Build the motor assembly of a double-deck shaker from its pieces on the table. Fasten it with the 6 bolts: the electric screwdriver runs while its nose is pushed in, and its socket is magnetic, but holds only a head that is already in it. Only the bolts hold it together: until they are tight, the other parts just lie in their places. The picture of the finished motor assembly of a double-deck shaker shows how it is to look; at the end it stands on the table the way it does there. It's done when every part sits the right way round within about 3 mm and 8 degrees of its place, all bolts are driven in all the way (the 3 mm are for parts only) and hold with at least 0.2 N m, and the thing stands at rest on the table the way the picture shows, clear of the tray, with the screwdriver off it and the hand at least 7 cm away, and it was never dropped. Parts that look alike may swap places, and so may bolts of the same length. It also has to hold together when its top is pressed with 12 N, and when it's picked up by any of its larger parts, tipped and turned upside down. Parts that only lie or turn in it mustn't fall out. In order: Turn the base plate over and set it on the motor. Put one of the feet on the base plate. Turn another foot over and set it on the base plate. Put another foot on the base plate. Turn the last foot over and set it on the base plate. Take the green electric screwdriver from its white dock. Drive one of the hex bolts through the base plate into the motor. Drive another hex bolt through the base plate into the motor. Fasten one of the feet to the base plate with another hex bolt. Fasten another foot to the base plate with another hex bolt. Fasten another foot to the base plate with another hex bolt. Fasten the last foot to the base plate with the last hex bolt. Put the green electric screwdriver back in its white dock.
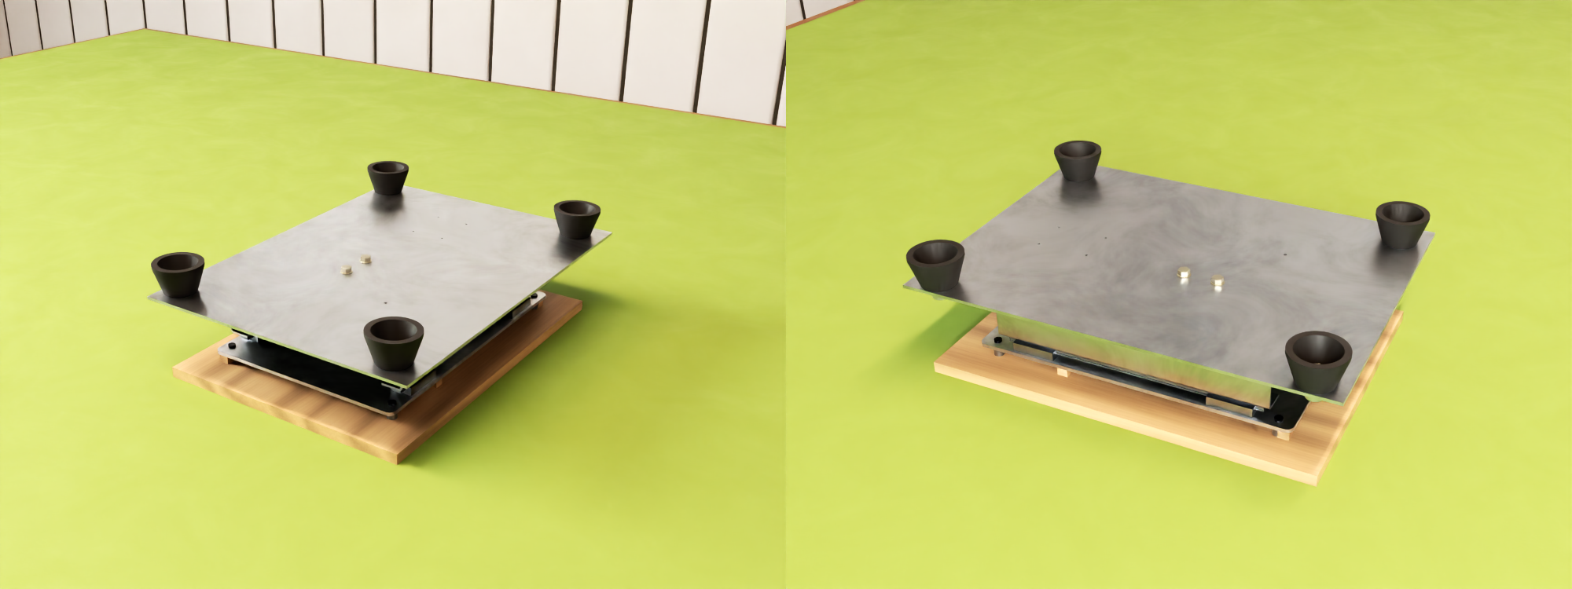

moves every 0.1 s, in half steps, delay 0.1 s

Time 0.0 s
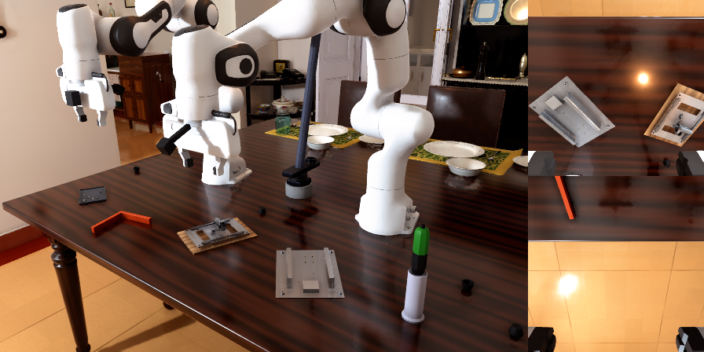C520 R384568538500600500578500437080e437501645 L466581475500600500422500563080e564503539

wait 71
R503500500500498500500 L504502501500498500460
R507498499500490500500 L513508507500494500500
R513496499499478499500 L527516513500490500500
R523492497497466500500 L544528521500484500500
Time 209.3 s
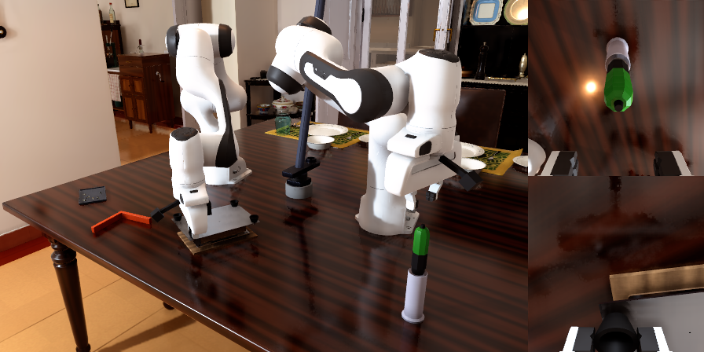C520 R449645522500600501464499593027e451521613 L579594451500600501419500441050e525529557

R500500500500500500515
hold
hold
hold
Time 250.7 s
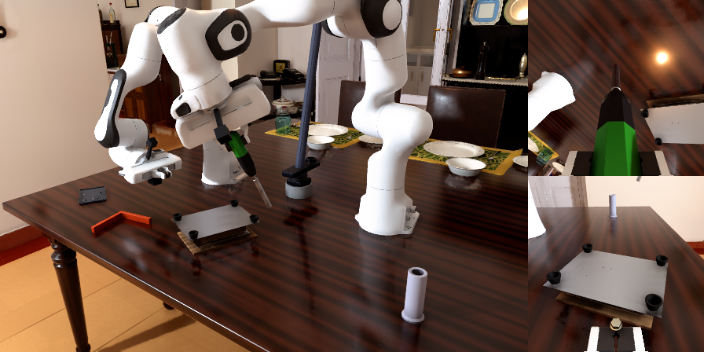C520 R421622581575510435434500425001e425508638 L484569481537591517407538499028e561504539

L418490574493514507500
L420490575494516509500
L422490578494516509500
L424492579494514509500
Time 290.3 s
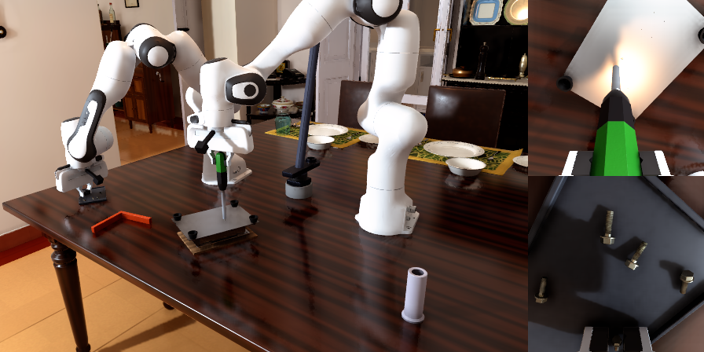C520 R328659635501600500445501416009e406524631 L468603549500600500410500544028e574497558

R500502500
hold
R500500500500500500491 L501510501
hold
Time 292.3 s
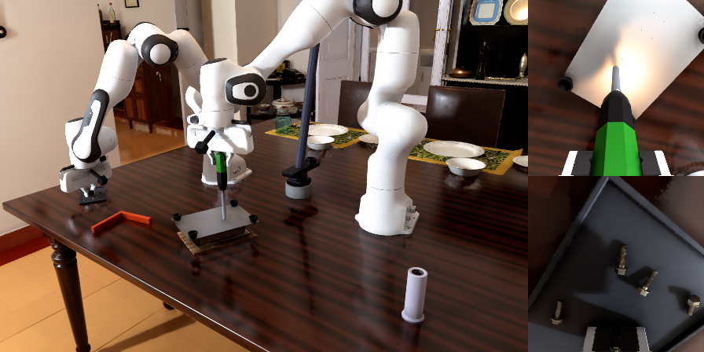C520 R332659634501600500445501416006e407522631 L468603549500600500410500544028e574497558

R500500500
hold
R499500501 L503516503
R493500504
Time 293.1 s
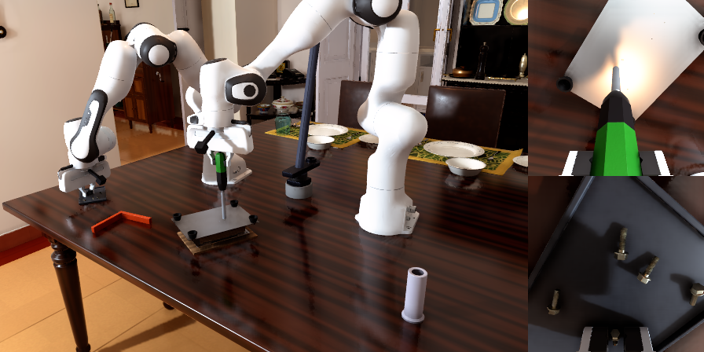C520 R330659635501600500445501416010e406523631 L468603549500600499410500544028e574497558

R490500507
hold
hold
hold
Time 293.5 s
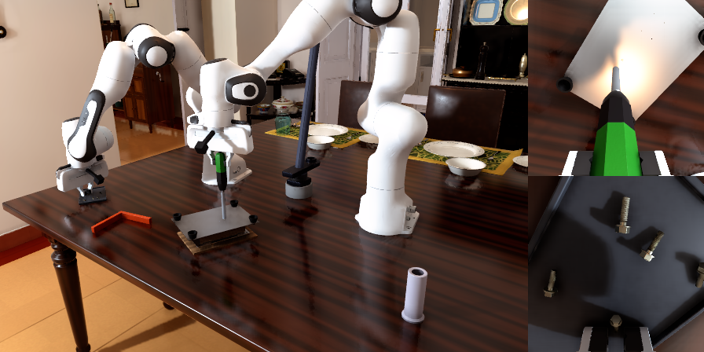C520 R328659637501600500445501416010e405524632 L468603549500600499410500544028e574497558

R499500499500502500497
hold
R500502500
hold
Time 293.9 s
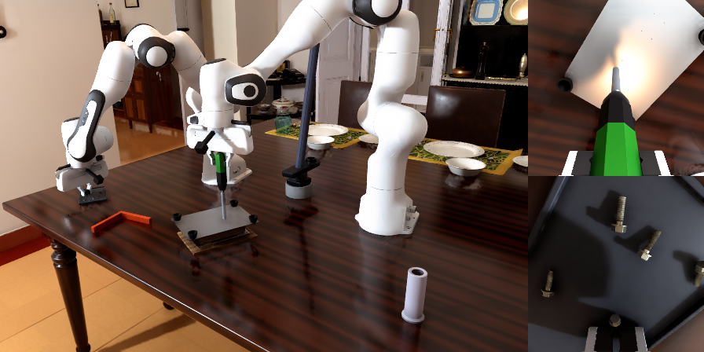C520 R328659636501600500444501417004e405524631 L468604549500600499410500544028e573497558

hold
R501498499
R503498497
R504500496
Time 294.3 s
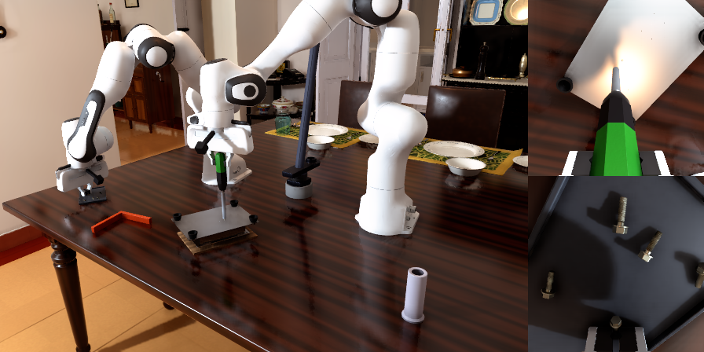C520 R328659636501600500445501417004e405524631 L468604549500600499410500544028e574497558

hold
R503500500
R501500501500500500495
R500500500
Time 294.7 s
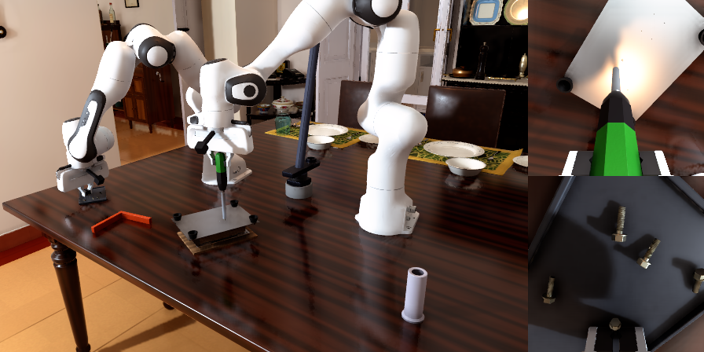C520 R329659636501600500445501417004e405524631 L468604549500600499410500544028e573497558

hold
hold
hold
hold
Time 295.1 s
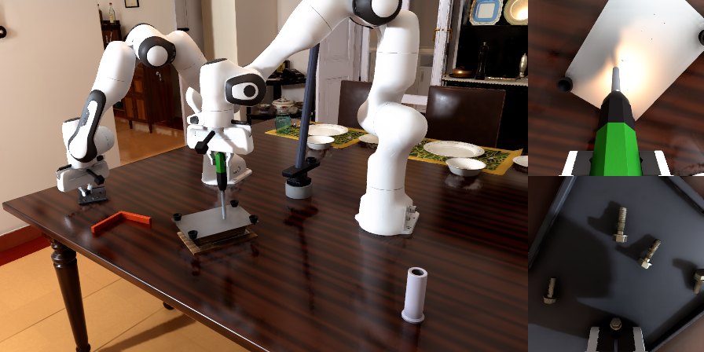C520 R329659636501600500445501417002e405523631 L468604549500600499410500544028e573497558

hold
hold
hold
hold
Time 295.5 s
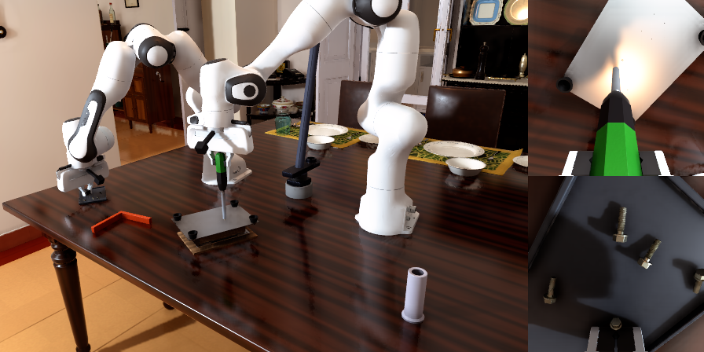C520 R329659636501600500445501417001e405523631 L468604549500600499410500544028e573497558

hold
hold
hold
hold
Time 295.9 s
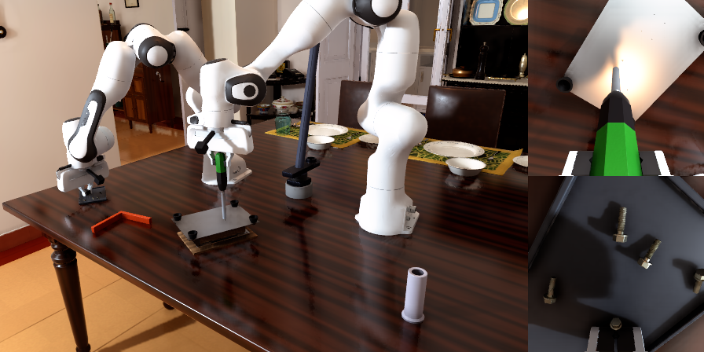C520 R329659636501600500445501417001e405523631 L468604549500600499410500544028e574497558

hold
hold
L503510503
L503506503
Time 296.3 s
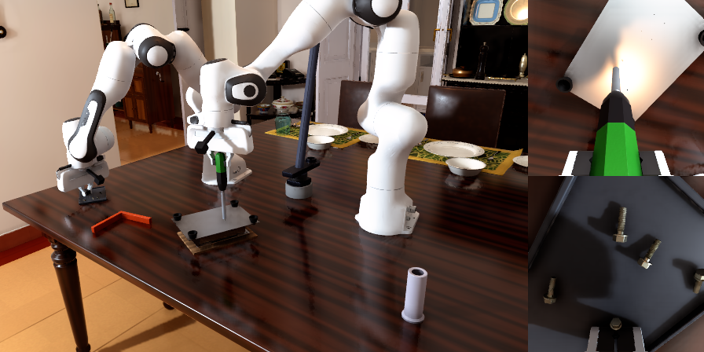C520 R329659636501600500445501417001e405523631 L468604549500600499410500544028e574497558

hold
hold
L501512501
L501516501
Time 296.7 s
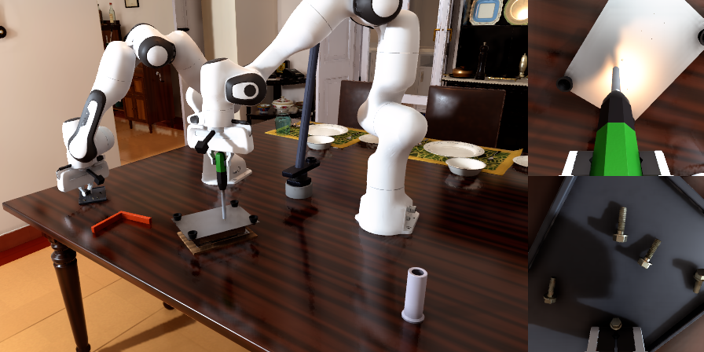C520 R329659636501600500445501417001e405523631 L468603549500600499410500544028e574497558

hold
hold
hold
hold
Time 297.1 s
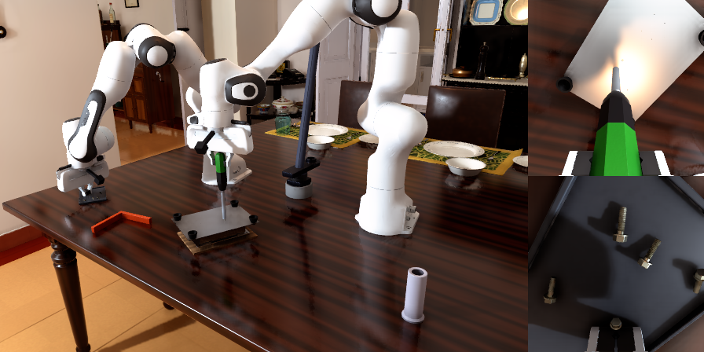C520 R329659636501600500445501417001e405523631 L468604549500600499410500544028e573497558

hold
hold
L500498500500500500500
hold
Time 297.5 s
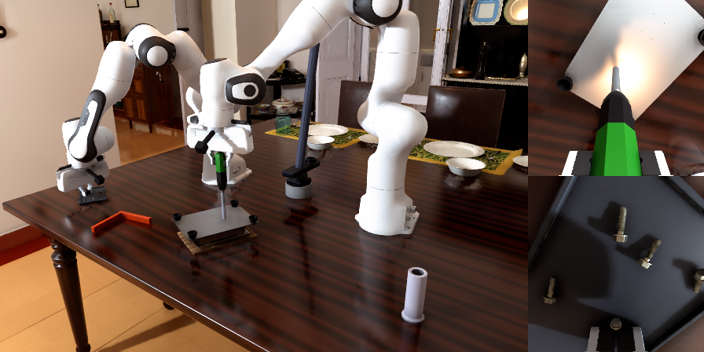C520 R329659636501600500445501417001e405523631 L468604549500600499410500544028e574497558

hold
hold
hold
hold
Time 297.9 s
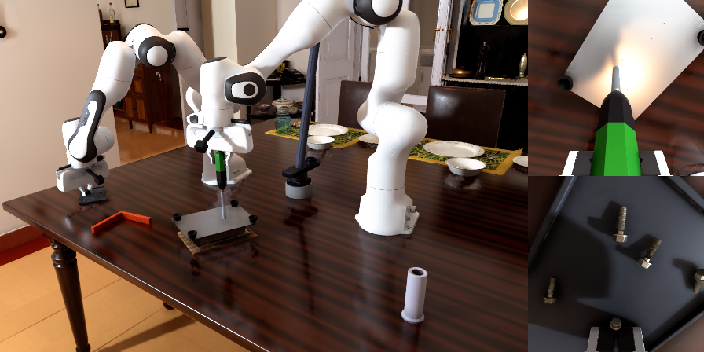C520 R329659636501600500445501417001e405523631 L468603549500600499410500544028e574497558

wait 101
R500498500
R500488500
R501472499
R510448496497500497500
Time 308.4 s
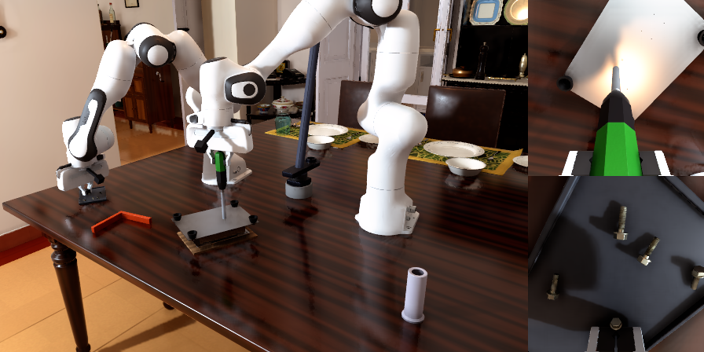C520 R329658636500600500445500417001e406523632 L468603549500600499410500544028e574497558

R521434490494502492500
R549438476489504480500
R582456460483504469500
R597464453479504465500
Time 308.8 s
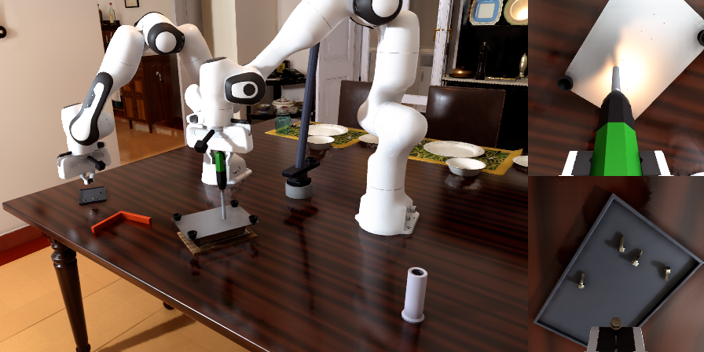C520 R336646632510599494443501418001e413514637 L468603549500600499410500544028e574497558

R599464452476506462500
R599464452474506460500
R600466453474506460500
R599468452474506460500
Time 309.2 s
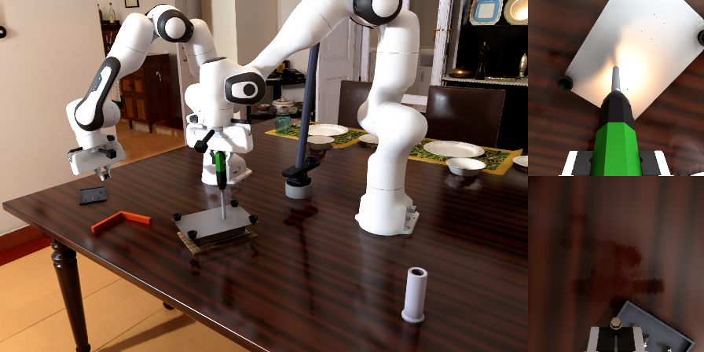C520 R357638622534591477440502420001e420506646 L468603549500600499410500544028e574497558

R595468450474506460500
R593468446472504460500
R593468446469504460500
R595468445467504459500
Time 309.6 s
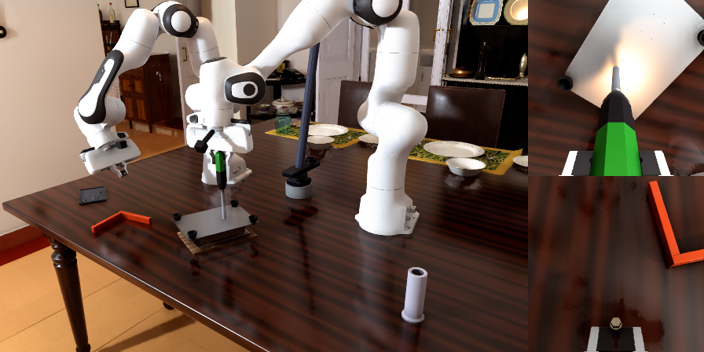C520 R377632612555573460438504422001e424503652 L468603549500600499410500544028e574497558

R592468442465506459500
R592470439463504461500
R590474438462504459500
R590474438462504459500
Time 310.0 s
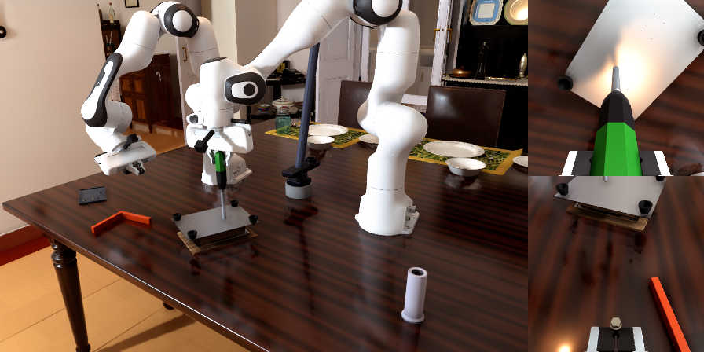C520 R397625599570543443436502423001e424503651 L468603549500600499410500544028e574497558

R588476438465506462500
R579484440474504472500
R572496445484502482500
R554504457
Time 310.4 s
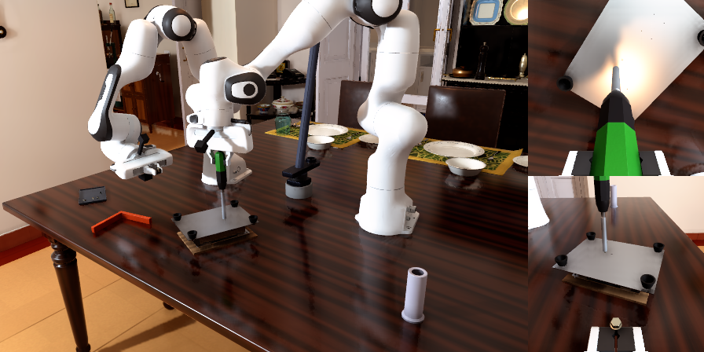C520 R414621587575513435435500424001e421506645 L468603549500600499410500544028e574497558

R537506472497502497500
R517504486e510502487
R508502494
hold
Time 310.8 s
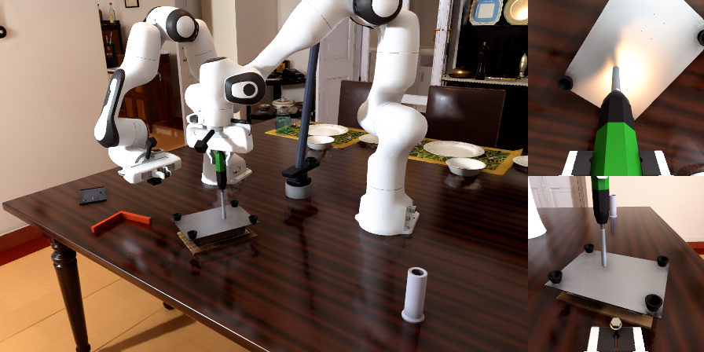C520 R421622581575510435434500425001e423507641 L468603549500600499410500544028e574497558

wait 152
L503504500
hold
hold
L501506501
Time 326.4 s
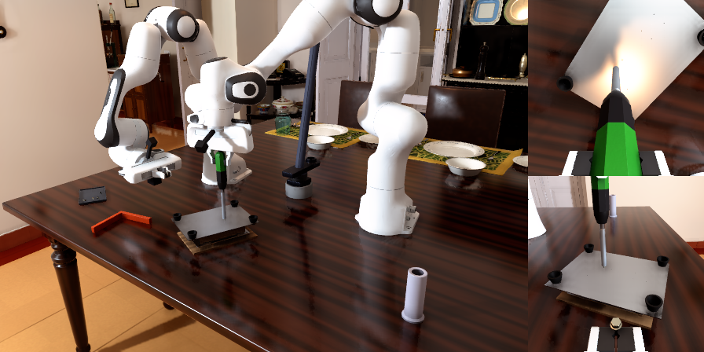C520 R421622581575510435434500425001e423507641 L468603549499600499410500544028e574497559

L503506503
hold
L504504501
hold
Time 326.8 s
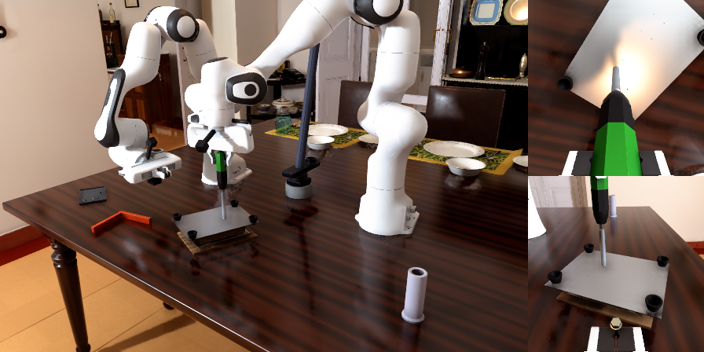C520 R421622581575510435434500425001e423507641 L468603549499600498410500544028e574497559

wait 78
L501504501
hold
L501502501
hold
hold
hold
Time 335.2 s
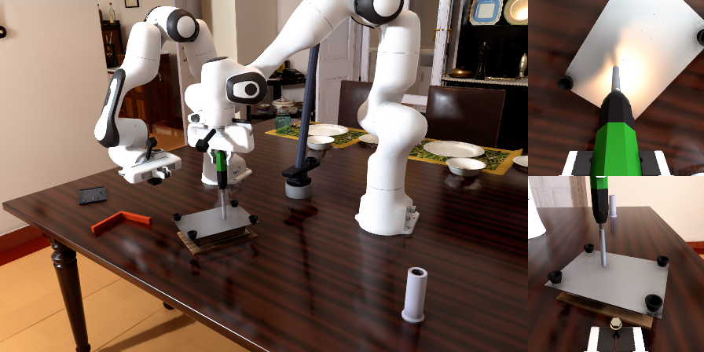C520 R421622581575510435434500425001e423507641 L468603549499600498410500544028e575497559

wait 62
L503502500
hold
L500500500
hold
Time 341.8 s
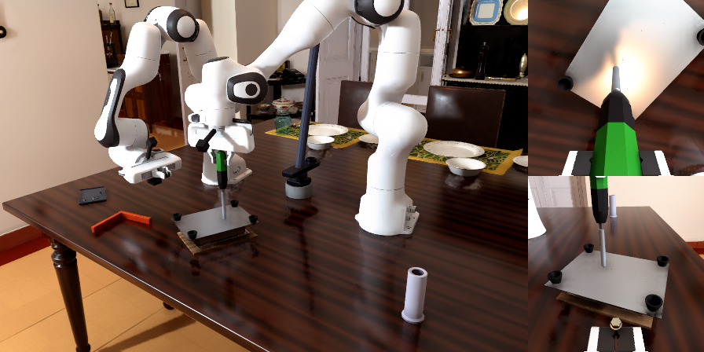C520 R421622581575510435434500425001e423507641 L469603549499600498410499544028e575497559

hold
hold
L501498501
hold
hold
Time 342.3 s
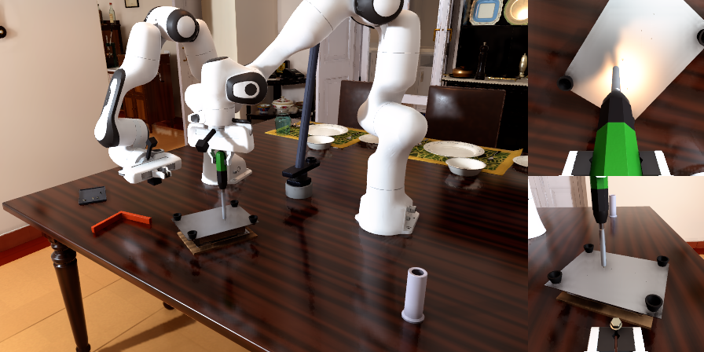C520 R421622581575510435434500425001e423507641 L469603549499600498410500544028e575497559

hold
hold
hold
hold
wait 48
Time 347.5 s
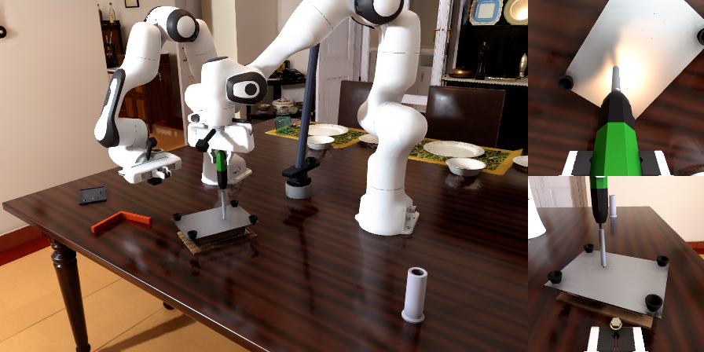C520 R421622581575510435434500425001e423507641 L469603549499600498410500544028e575497559

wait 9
L500500500
L499500499
hold
hold
L500498500
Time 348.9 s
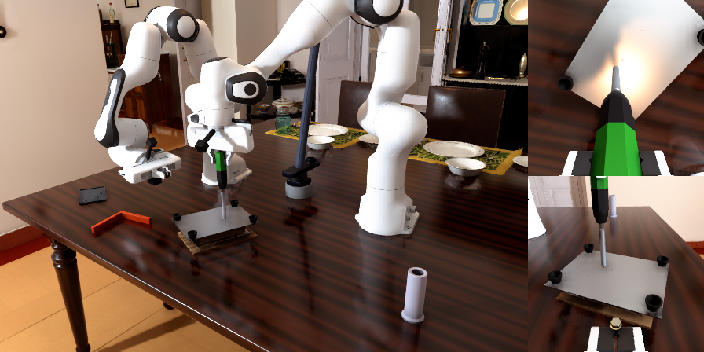C520 R421622581575510435434500425001e423507641 L468603549499600499410500544028e574497559

L500496500
L500494500
L500492500
L501492501
L501492501
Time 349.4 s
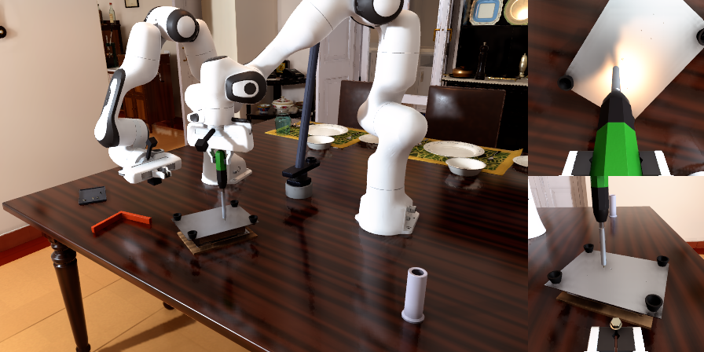C520 R421622581575510435434500425001e423507641 L468602549499600499410500544028e575497559

L500492500
L500492500
L500492500
hold
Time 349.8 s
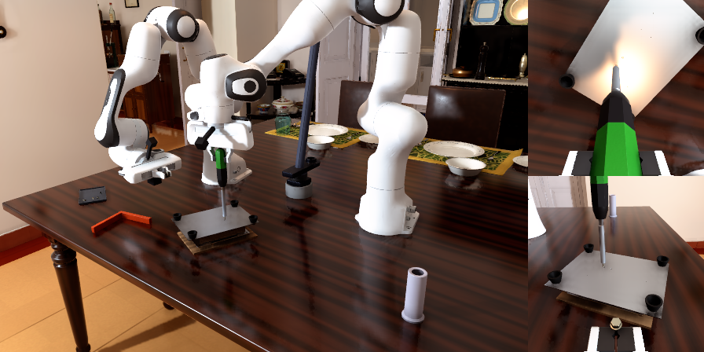C520 R421622581575510435434500425001e423507641 L468601549500600499410500544028e575497559

hold
hold
hold
hold
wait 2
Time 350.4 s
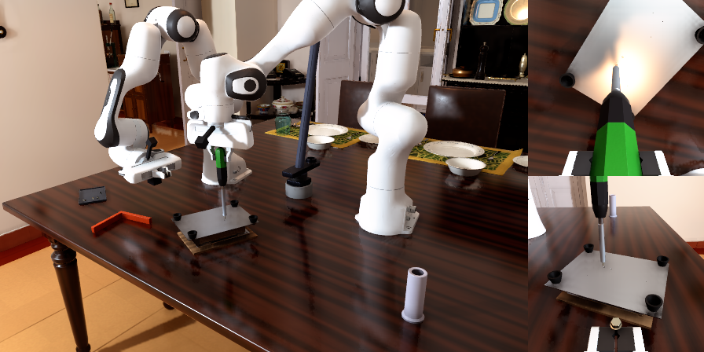C520 R421622581575510435434500425001e423507641 L468600549500600499410500544028e576497559

hold
hold
hold
hold
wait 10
